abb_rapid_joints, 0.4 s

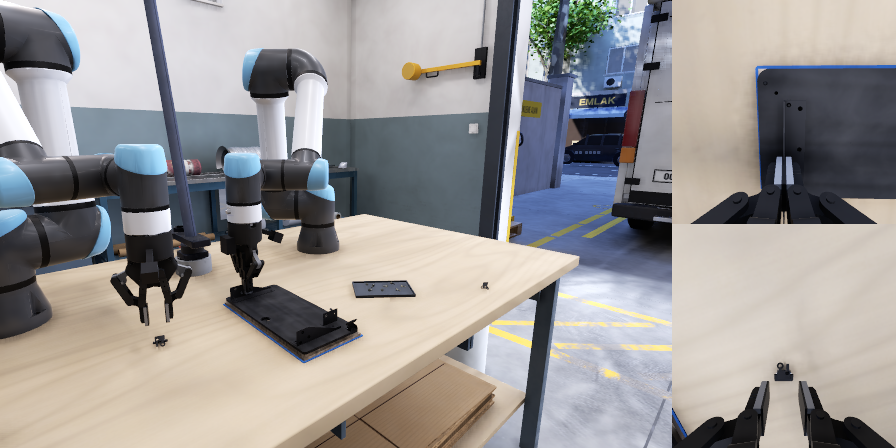R joints 13 -5 139 134 90 -149, 363 -214 72, 0 -1 -100, -32 -95 1, 28. L joints 43 13 124 136 89 -48, 302 6 50, -2 0 -100, 100 -2 -2, 0. Camera 1067 -408 379, -72 66 -22, 67 74 0
T_ROB_R: MoveAbsJ [12.9,-5.2,139.5,134.2,90.2,-148.7], vmax, fine, tool0;
T_ROB_R: g_MoveTo 28.0;
T_ROB_L: MoveAbsJ [43.1,12.8,124.0,136.0,89.1,-48.2], vmax, fine, tool0;
T_ROB_L: g_MoveTo 0.1;

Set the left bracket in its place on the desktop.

T_ROB_L: MoveAbsJ [43.1,13.3,124.2,136.7,89.1,-48.2], vmax, fine, tool0;
T_ROB_L: g_MoveTo 0.0;
